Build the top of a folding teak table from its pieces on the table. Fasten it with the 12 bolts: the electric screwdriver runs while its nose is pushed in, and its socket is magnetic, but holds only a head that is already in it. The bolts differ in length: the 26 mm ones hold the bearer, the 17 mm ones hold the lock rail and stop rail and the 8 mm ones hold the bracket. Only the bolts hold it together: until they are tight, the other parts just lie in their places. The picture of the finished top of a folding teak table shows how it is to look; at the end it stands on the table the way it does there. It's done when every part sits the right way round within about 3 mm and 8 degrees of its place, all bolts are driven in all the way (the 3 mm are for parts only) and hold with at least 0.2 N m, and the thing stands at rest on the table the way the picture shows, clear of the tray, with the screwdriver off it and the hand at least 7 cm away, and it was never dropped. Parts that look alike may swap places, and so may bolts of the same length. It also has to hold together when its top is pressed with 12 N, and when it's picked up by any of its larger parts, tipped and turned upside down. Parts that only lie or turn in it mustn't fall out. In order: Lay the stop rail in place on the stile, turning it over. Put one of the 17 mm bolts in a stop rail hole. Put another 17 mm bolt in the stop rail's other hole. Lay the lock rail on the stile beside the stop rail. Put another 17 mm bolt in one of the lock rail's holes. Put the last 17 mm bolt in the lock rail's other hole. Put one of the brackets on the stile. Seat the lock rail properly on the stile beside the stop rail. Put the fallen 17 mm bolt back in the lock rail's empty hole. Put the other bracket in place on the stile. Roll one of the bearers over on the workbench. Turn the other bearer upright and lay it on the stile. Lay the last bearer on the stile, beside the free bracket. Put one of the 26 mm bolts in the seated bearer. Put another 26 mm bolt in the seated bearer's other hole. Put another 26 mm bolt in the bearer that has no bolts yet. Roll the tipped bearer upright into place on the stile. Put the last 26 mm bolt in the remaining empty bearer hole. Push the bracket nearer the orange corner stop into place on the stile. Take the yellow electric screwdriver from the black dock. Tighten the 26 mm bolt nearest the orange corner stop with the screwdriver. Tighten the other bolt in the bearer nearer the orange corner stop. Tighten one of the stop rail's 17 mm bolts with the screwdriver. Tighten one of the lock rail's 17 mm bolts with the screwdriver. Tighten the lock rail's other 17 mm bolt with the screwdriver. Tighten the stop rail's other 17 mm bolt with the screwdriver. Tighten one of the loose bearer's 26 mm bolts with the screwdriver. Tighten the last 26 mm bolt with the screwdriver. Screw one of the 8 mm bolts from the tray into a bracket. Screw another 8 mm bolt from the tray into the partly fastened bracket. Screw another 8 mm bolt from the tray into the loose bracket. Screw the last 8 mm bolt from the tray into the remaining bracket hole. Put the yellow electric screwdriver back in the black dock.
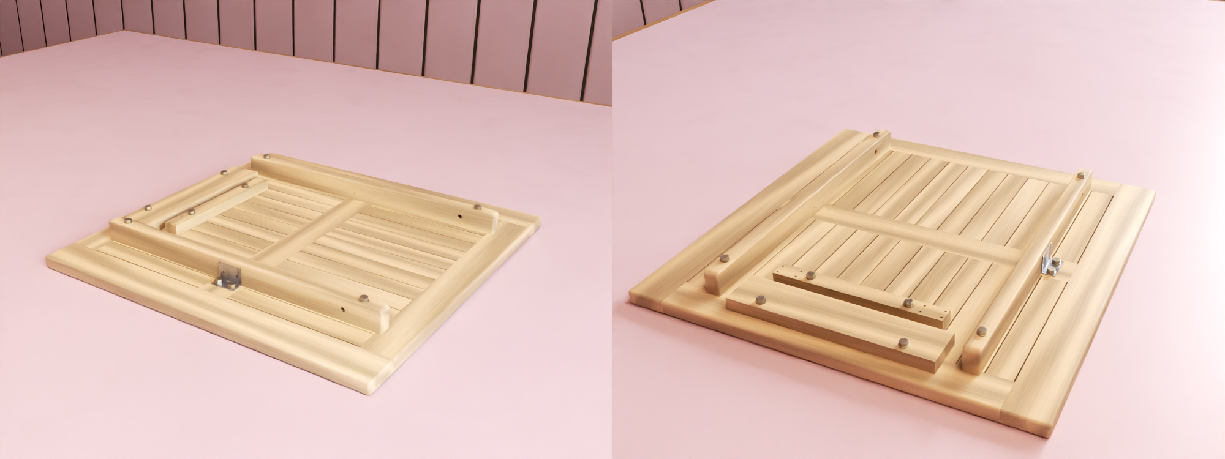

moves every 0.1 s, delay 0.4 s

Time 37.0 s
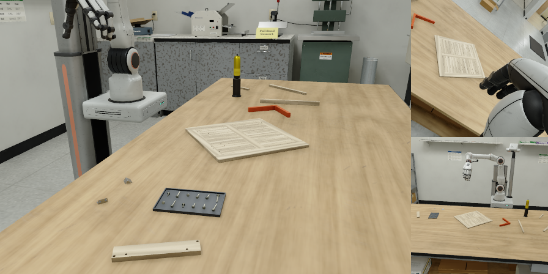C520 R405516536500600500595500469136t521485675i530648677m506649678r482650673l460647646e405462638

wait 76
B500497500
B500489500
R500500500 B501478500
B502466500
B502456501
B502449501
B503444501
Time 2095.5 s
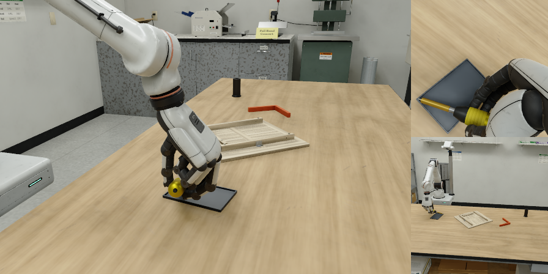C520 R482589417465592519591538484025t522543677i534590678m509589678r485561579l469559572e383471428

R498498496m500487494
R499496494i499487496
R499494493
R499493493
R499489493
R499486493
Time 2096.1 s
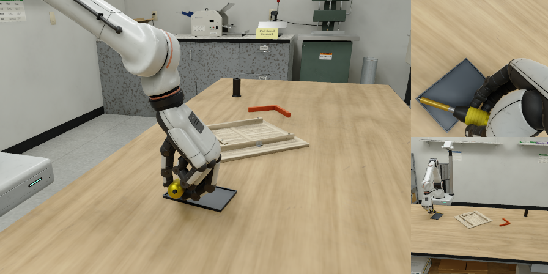C520 R482589416465592519591538484025t522544676i533591678m508589679r485561579l469559572e383471428

R499489495
R499495498
hold
hold
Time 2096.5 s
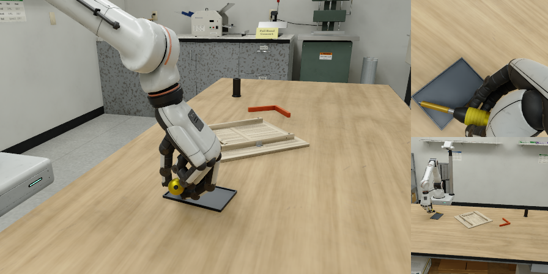C520 R481586413465592519591538484025t521544676i534591678m509589678r485561579l469559572e382471427

hold
hold
hold
hold
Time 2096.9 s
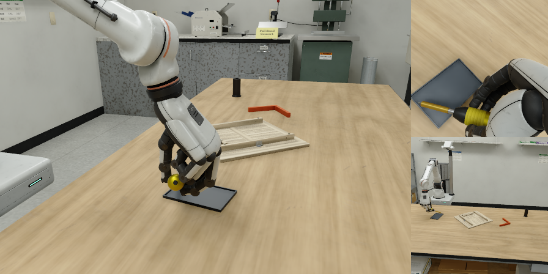C520 R481583412465592518591538484025t521544676i534591678m509589678r485561579l469559572e382470427

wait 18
R500498501500501500500t503533488i497483495m499483493
R501497502501503501500t504535487i497482494m499483492
R502497504503506501500m499482492
R504497506505509501500
R505497508507512501500
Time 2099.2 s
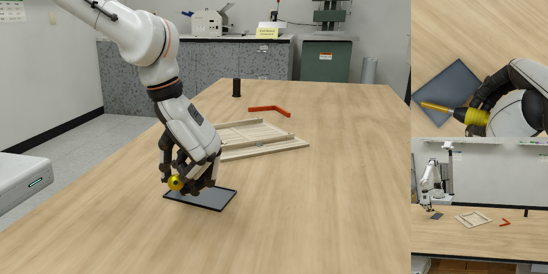C520 R481583412465592518591538484025t521544676i534591678m509589678r485561579l469559572e382471427

R507496510508514502500
R508495512508516503500
R508495512508516503500
R507496511509515503500
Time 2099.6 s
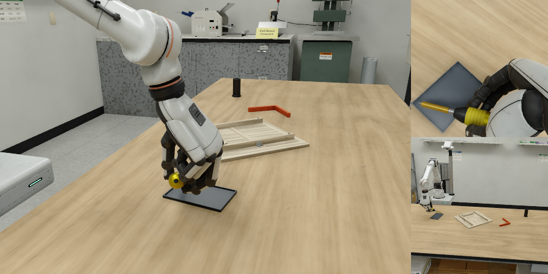C520 R483583414465590525589540477024t521544676i534591678m509589678r485561579l469559572e383471427

R507496511509515503500
R507496511508515503500
R507496512508515503500
R507497512508515504500
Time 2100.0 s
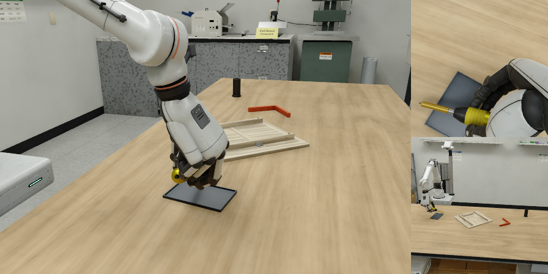C520 R487581420470585544580547463024t521544676i534591678m509589678r485561579l469559572e385472427

R507497512509515504500
R507496512509515505500
R507495512508515505500
R506496512508515505500
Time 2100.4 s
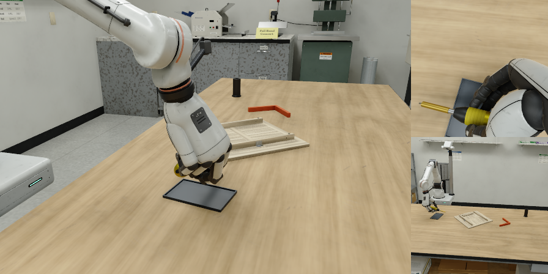C520 R491580426478577560568556453024t521544676i534591678m509589678r485561579l469559572e387473426

R506497513508514505500
R507497513508514506500
R507496514509514506500t503534487
R506496513509514507500
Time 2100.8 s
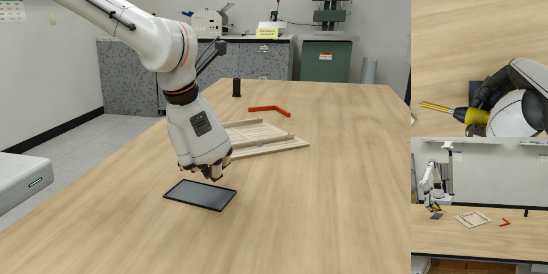C520 R495578432489567574551568447024t521544676i534591678m509589678r485561579l469559572e389474426

R506496513508514507500
R506496513508514507500
R506496513508513507500
R507496514508513508500
